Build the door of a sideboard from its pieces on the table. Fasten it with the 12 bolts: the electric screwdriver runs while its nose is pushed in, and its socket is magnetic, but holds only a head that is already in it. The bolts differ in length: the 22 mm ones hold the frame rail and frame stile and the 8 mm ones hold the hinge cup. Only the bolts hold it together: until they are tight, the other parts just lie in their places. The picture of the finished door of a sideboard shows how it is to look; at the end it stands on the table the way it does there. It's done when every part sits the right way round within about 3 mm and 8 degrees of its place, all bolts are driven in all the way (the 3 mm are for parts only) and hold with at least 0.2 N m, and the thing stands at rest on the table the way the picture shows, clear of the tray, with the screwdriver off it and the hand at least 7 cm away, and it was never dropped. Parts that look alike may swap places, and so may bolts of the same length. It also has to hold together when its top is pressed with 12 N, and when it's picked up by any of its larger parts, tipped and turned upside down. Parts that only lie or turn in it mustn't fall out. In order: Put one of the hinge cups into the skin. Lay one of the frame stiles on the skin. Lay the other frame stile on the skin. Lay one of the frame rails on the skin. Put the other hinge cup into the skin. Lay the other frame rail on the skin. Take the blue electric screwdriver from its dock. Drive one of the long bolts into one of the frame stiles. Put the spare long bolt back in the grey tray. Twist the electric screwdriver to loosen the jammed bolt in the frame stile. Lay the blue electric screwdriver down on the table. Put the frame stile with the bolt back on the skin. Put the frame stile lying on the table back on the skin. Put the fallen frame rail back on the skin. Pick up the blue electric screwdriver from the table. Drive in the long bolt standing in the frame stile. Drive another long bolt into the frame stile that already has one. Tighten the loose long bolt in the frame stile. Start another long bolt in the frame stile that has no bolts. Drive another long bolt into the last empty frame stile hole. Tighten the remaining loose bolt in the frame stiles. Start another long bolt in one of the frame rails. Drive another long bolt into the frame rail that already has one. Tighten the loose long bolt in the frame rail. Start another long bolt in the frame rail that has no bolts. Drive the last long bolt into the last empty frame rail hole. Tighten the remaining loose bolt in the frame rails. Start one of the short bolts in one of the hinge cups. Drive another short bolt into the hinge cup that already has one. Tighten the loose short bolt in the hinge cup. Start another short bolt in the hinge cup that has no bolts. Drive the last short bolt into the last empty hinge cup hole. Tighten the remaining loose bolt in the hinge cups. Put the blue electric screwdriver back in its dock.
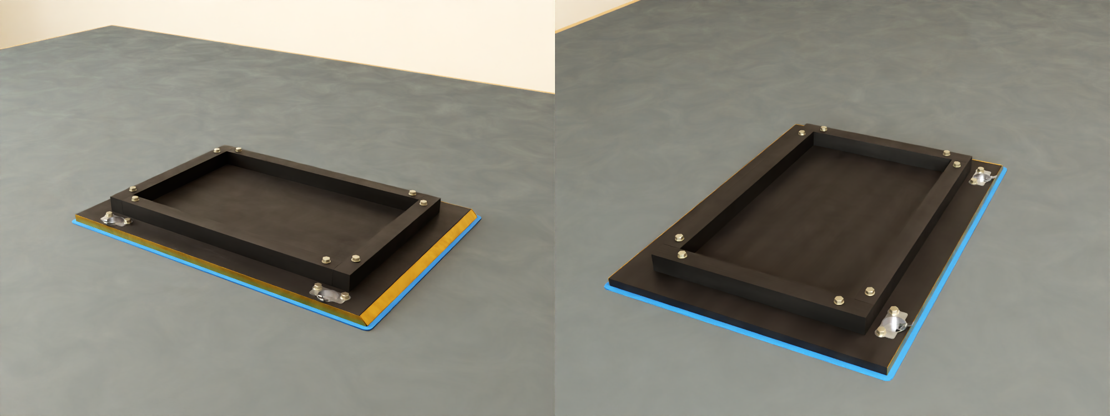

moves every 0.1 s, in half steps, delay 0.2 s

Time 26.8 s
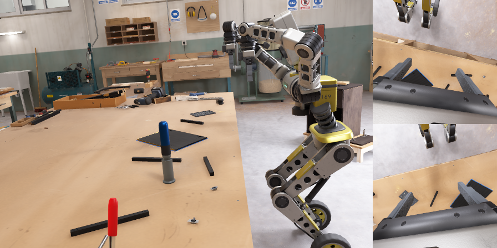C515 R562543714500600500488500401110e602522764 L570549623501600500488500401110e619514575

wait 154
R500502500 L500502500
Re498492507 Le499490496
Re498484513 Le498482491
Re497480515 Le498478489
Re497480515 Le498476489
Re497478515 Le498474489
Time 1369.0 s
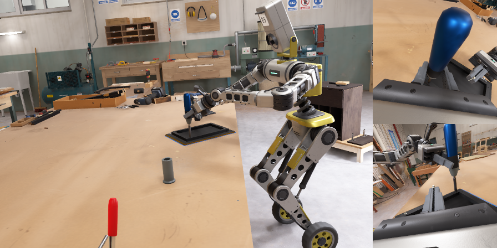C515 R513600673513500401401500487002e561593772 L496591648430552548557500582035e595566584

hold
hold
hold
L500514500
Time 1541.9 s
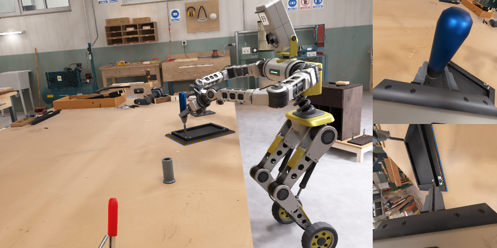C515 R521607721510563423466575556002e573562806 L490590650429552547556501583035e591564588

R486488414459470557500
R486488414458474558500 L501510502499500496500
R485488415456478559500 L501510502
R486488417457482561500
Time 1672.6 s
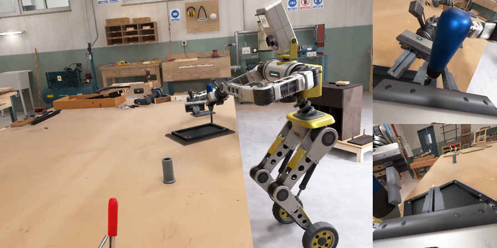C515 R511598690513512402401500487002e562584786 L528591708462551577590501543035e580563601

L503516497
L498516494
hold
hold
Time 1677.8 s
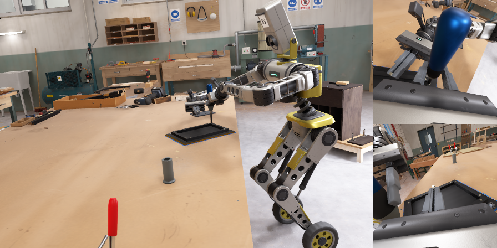C515 R510598690513512402401500487002e562584786 L528591708462551577590501543035e580564601

L502510499
L502514499
L502514499
L502516499
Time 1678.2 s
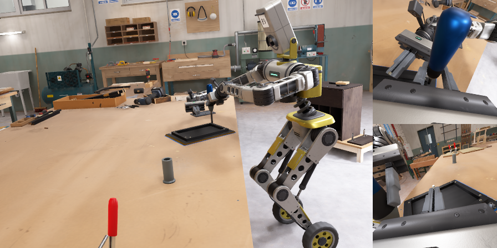C515 R510598690513512402401500487002e562584786 L529591708463552577590500543035e580564601

L502516499
L502518499
hold
L500518497
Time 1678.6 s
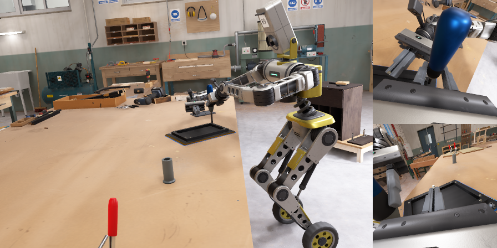C515 R511598690513512402401500487002e562584786 L529592708463551577590500543035e580564601

hold
hold
hold
hold
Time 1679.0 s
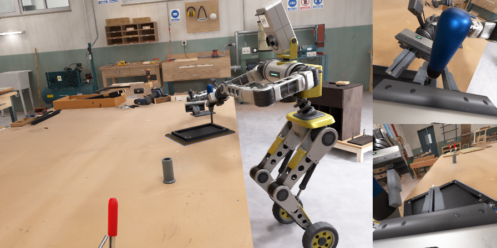C515 R511598690513512402401500487002e562584786 L529592708463551577590500543035e580565601

hold
L499516498
hold
hold
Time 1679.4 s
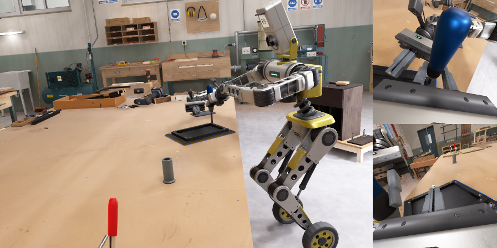C515 R511598690513512402401500487002e562584786 L529592708463551577590500543035e580565601

hold
hold
L500516500
L500516500
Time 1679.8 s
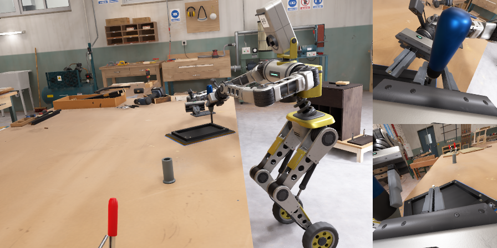C515 R511598690513512402401500487002e562584786 L529592708462551577590500544035e580565601

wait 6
L500518500
hold
hold
hold
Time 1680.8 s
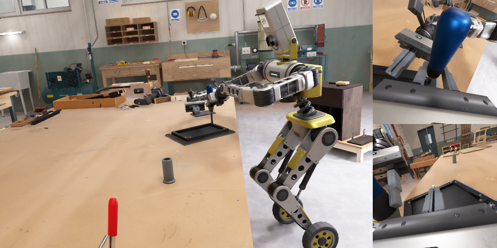C515 R511598690513512402401500487002e562584786 L529592708463551577590500543035e580565601

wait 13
L500516500
L500512500
L500506500
L500498500
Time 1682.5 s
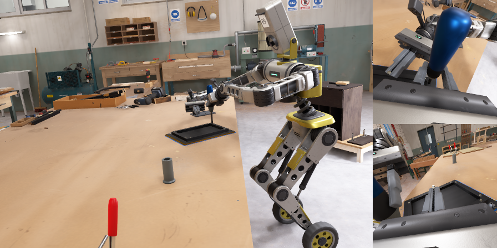C515 R511598690513512402401500487002e562584786 L529592708463552577590500543035e580565601

L502492499
L500490497
L500490497
hold
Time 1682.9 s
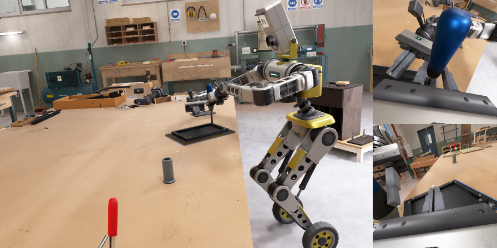C515 R510598690513512402401500487002e562584786 L529591708463552577590500543035e580564601

hold
hold
hold
hold
hold
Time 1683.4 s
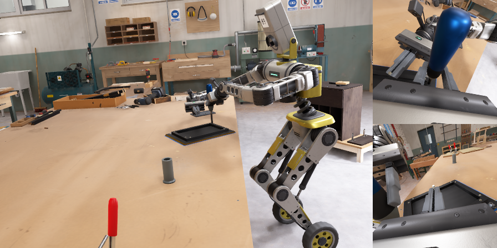C515 R510598690513512402401500487002e562584786 L528591708463552577590499543035e580564601

L500496500
hold
hold
hold
hold
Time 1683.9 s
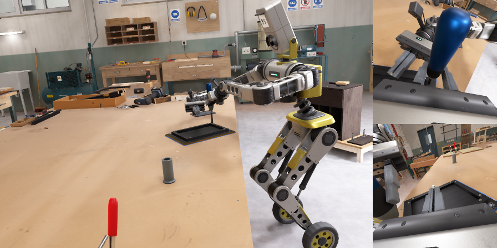C515 R510598690513512402401500487002e562584786 L529590708463553576590500543035e580563601

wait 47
L502496499
L502492499
L500486500
L500484500
L500486500
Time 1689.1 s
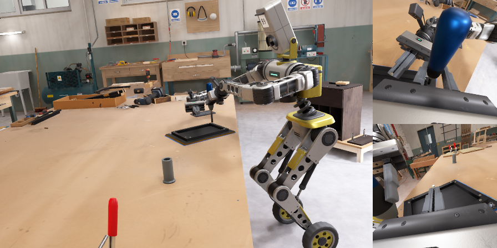C515 R510598690513512402401500487002e562584786 L529589708463553576590500543035e580563601

L500490500
hold
hold
hold
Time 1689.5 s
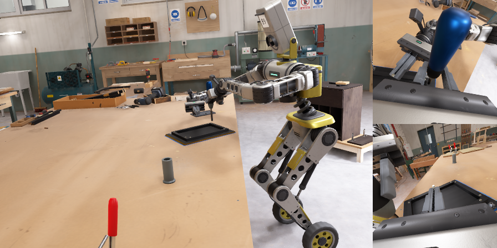C515 R510598690513512402401500487002e562584786 L529587708463553576590500543035e580562601

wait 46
L502496499
R501502492 L500490497
R503504482 L498482494500496500500e500482497
R507506462 L490468485499486498500
R509506447 L482456473499474498500
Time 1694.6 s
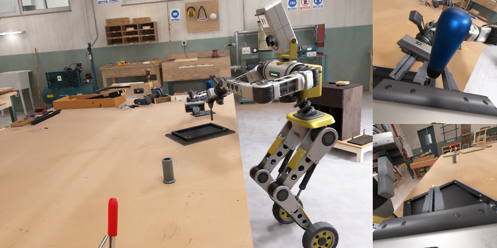C515 R511598689513512402401500487002e562584786 L528586708463553576590500544035e580561601

R510506438 L471444451497460500500
R508508442 L462440432497446500500
R506506458 L457438423500438500500
R502502475 L457440420501434502500
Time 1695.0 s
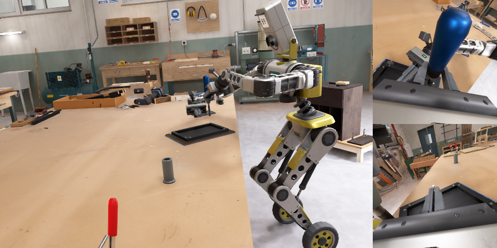C515 R512600680513512402401500487002e560586781 L525578702450555567581500559035e581555599

R499500490 L460446421501436504500
L466450427502442506500e501468504
L471468443502456506500
L482484460502470506500
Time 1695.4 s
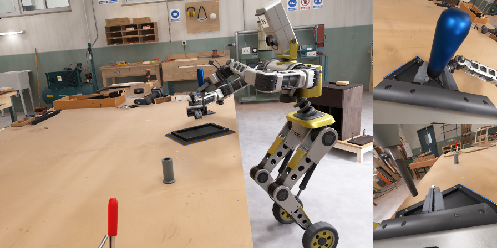C515 R513600673513512402401500487002e558587777 L515565683423553534541500591035e582548598

R500498500 L490500479501482504500
L496506493
hold
hold
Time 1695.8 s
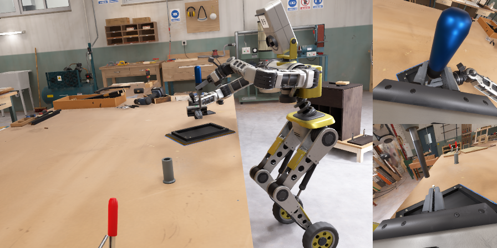C515 R513600673513512402401500487002e558587777 L512562676416550520523500597035e582546598

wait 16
L500500500
L500506497
L499510496
L498514494
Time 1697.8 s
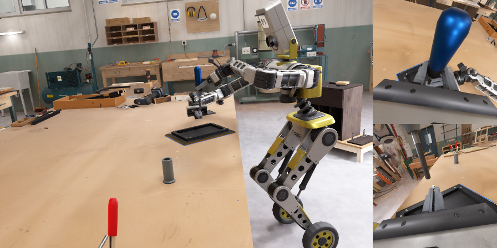C515 R513600673513512402401500487002e558587777 L511563676416550519522500598035e582546598

L496516495
L496518495
L497514497
L502510499
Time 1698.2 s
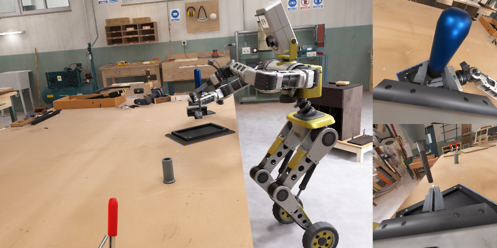C515 R513600673513512402401500487002e558587777 L511566675416550519522500598035e582548598

L503508500
L500506500
R500498500499500498500 L500508500
L500508500
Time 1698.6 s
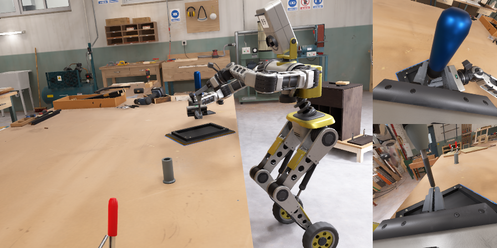C515 R513600673513512402401500487002e558587777 L510568675416550519522500598035e582550597

R502494499 L500510500
R502494499498500501507 L500508500
L500508500500500497500
L500508500
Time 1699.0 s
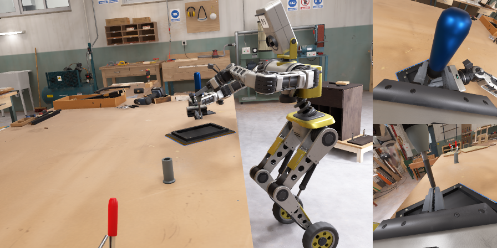C515 R513601674513512402401501487003e558587777 L510570675415550519522500598035e582550597

L500508500
L500508500
hold
hold
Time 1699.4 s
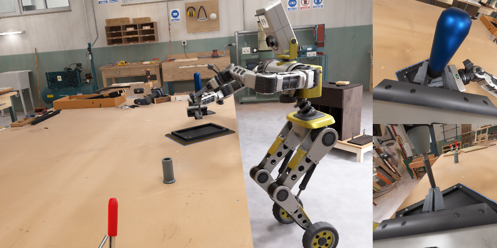C515 R513601673512513402401500487003e558587777 L510570675416551519522500598035e582551597

L500504503
L501500502
L501496502501500502500
L500498503
